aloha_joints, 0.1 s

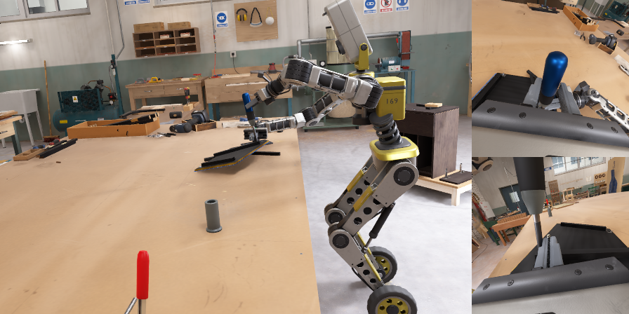R joints 46 30 -52 70 -37 57 -93, 528 -27 99, 9 100 0, 100 -9 0, 2. L joints 114 26 -105 113 -132 56 84, 522 -22 253, 78 -37 -50, -42 -91 1, 34. Torso joints 307. Base. Camera 317 1846 521, 15 -95 -26, -99 -13 -8
[1.992, 0.446, -1.825, 1.972, -2.312, 0.978, 1.468, 0.31, 0.799, 0.521, -0.902, 1.228, -0.652, 0.988, -1.619, 0.02, 0.307, 0.000, 0.000, 0.000]

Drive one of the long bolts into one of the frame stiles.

[2.006, 0.487, -1.828, 1.997, -2.274, 0.943, 1.407, 0.00, 0.798, 0.521, -0.902, 1.230, -0.653, 0.987, -1.619, 0.04, 0.308, 0.000, 0.000, 0.000]
